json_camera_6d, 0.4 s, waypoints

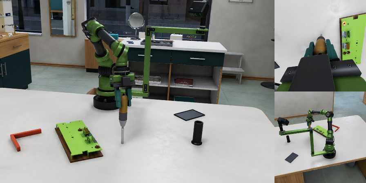R -56 51 1220, 5 99 13, -91 10 -41, 35. Camera 612, 4 -95 -31
{"arm": {"position": [-0.056, 0.051, 1.220], "rotation": [0.421, 0.094, -0.902, -0.906, 0.097, -0.412], "gripper": 0.035}}

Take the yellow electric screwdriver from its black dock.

{"arm": {"position": [-0.056, 0.053, 1.220], "rotation": [0.421, 0.100, -0.902, -0.906, 0.098, -0.412], "gripper": 0.050}}
